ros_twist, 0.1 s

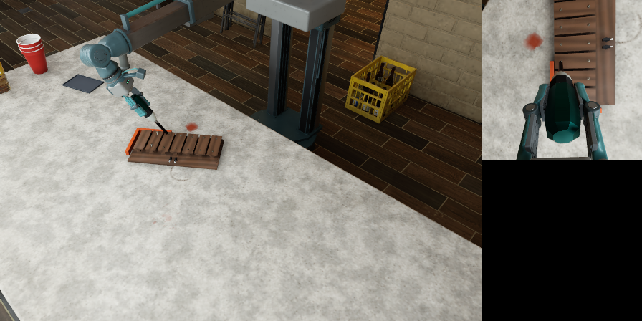R 902 112 153, -38 28 -88, 78 61 -14, 33. Base. Camera 1465 1122 936, -52 -51 -68, -70 72 0

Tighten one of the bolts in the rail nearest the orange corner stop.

twist: {linear: {x: -0.018, y: 0.004, z: 0.072}, angular: {x: -0.25, y: -0.32, z: 0.00}}
gripper: {position: 0.015}
cmd_vel: {linear: {x: 0.000, y: 0.000}, angular: {z: 0.00}}
